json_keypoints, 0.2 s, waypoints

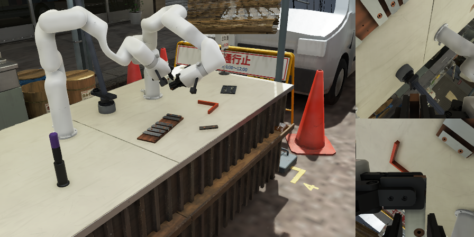R 394 101 244, 2 71 -70, -72 -48 -51, 28. L 436 106 212, -71 -50 -50, 0 -71 70, 10. Camera 1492 -1143 757, -58 70 -41, 78 63 -3
{"right": {"points": [391.8, 15.5, 327.7, 411.9, 112.6, 255.8, 377.1, 89.5, 231.2]}, "left": {"points": [520.5, 166.1, 271.8, 435.5, 95.7, 222.3, 435.5, 117.2, 200.9]}}

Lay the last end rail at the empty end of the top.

{"right": {"points": [391.7, 16.6, 326.7, 411.8, 113.6, 254.8, 377.1, 90.5, 230.2]}, "left": {"points": [520.5, 166.1, 271.9, 435.5, 99.3, 218.9, 435.5, 113.8, 204.5]}}
